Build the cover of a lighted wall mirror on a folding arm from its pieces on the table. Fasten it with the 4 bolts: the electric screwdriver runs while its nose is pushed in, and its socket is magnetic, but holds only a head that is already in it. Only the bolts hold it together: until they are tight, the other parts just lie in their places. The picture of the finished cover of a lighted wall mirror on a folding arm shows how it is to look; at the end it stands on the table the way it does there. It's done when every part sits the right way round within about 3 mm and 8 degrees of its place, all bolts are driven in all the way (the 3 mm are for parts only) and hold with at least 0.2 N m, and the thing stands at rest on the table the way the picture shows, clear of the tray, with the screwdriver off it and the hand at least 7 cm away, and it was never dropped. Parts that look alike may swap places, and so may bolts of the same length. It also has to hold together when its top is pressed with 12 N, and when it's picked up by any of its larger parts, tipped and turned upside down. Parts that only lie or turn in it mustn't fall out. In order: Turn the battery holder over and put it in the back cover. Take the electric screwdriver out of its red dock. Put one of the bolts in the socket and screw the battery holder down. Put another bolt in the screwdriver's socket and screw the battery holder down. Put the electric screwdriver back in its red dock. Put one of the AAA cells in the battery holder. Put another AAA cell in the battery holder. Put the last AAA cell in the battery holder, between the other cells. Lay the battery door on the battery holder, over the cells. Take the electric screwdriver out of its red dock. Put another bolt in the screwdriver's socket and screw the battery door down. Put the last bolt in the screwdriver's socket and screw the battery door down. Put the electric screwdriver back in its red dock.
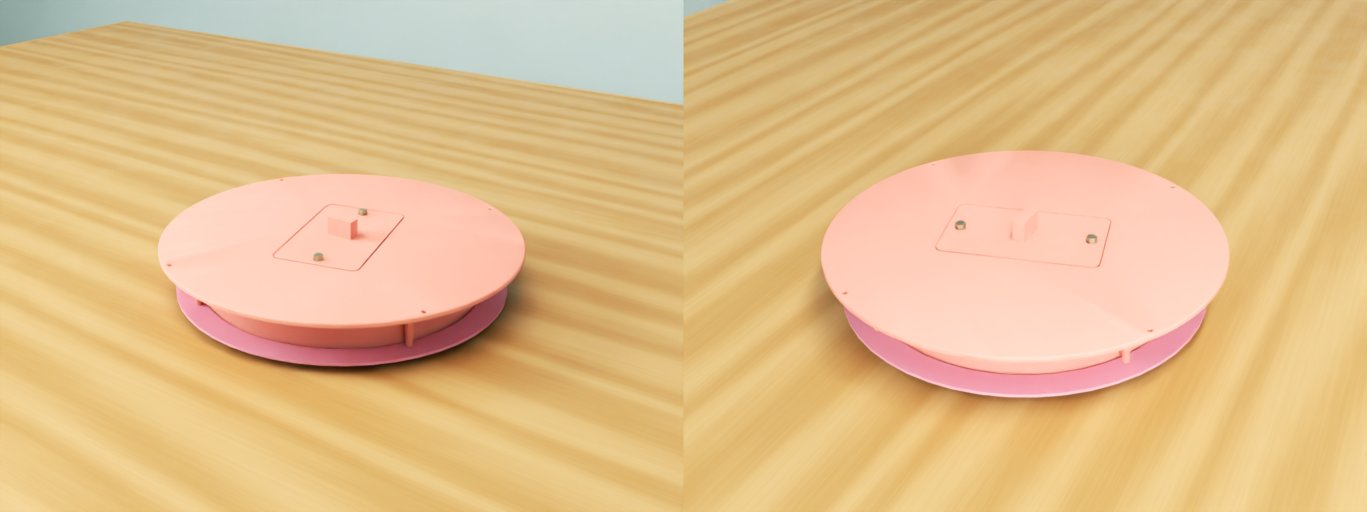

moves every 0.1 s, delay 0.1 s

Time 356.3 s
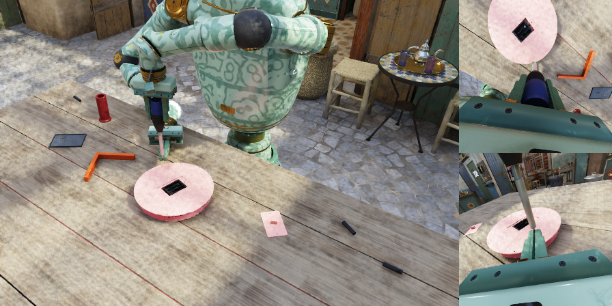C536 R447696500502519402400500498002e403657605 L448657500500600500401500515037e511580473

hold
hold
hold
hold
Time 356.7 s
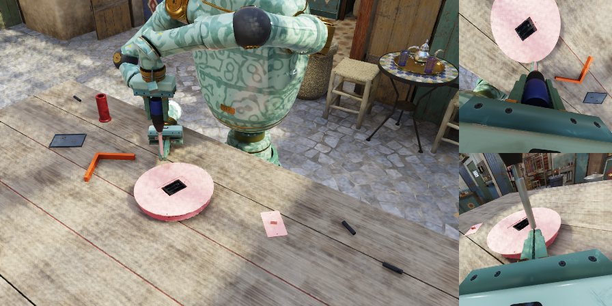C536 R447696500502518402400500498002e403657605 L448657501500600500400500509037e511579473

hold
hold
hold
L501499500
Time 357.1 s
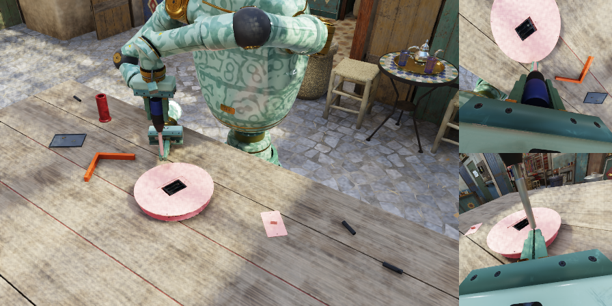C536 R447696500502518402400500498002e403657605 L448657501500600500400500509037e511579473

hold
hold
hold
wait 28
L500499500500505500500
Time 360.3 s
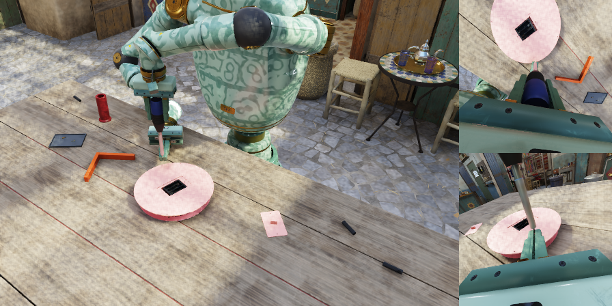C536 R447696500502518402400500498002e403657605 L448657500500600500400500509037e511579473

L500499500500514500500
L500499500500521500500
L501499501500523500500
L501499501500523501500
